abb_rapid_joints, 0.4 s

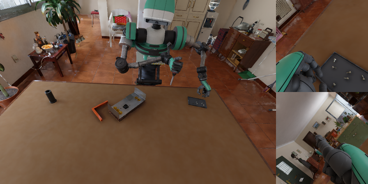R joints 66 13 -78 118 148 76 -19, 477 162 1128, 56 83 10, 82 -56 13, 0, tips 66 94 80, 21 36 69, 5 32 58, -11 29 54, -27 36 68. L joints -39 63 27 128 -150 65 -91, 395 416 804, 16 -21 -96, -61 -79 7, 5, tips 17 -32 106, 18 -61 108, 7 -43 74, -10 -40 66, -21 -40 59. Torso joints 230. Base. Camera 1157 -175 1515, -74 5 -68, 1 100 7
T_ROB_R: MoveAbsJ [65.7,12.8,-77.5,117.8,148.0,76.5,-18.6], vmax, fine, tool0;
T_ROB_R: g_MoveTo 0.0;
T_ROB_R: Set_thumb [66.0,94.2,79.7];
T_ROB_R: Set_index [21.5,36.3,68.6];
T_ROB_R: Set_middle [5.3,31.7,57.8];
T_ROB_R: Set_ring [-11.5,29.3,54.3];
T_ROB_R: Set_little [-27.3,35.9,67.6];
T_ROB_L: MoveAbsJ [-38.9,62.9,26.8,128.4,-150.5,65.4,-90.6], vmax, fine, tool0;
T_ROB_L: g_MoveTo 4.7;
T_ROB_L: Set_thumb [17.3,-32.5,106.2];
T_ROB_L: Set_index [18.2,-61.2,108.0];
T_ROB_L: Set_middle [6.6,-43.3,74.0];
T_ROB_L: Set_ring [-9.7,-40.0,65.8];
T_ROB_L: Set_little [-21.2,-39.5,59.1];
Set_torso [229.7];
Set_base [0.0,0.0,0.0];

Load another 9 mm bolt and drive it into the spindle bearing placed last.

T_ROB_R: MoveAbsJ [65.7,12.8,-77.5,118.0,148.3,76.7,-19.0], vmax, fine, tool0;
T_ROB_R: Set_thumb [64.0,95.3,79.7];
T_ROB_R: Set_index [22.1,37.4,65.1];
T_ROB_R: Set_middle [5.2,34.9,56.8];
T_ROB_R: Set_ring [-11.9,31.2,51.0];
T_ROB_R: Set_little [-28.0,37.0,64.9];
T_ROB_L: MoveAbsJ [-30.4,71.4,13.5,124.3,-152.2,59.4,-86.2], vmax, fine, tool0;
T_ROB_L: g_MoveTo 4.9;
T_ROB_L: Set_thumb [17.4,-33.1,106.2];
T_ROB_L: Set_index [18.1,-61.3,108.0];
T_ROB_L: Set_middle [6.5,-43.3,73.3];
T_ROB_L: Set_ring [-9.7,-39.9,65.8];
T_ROB_L: Set_little [-21.1,-39.6,59.2];
Set_base [0.0,-0.1,0.0];
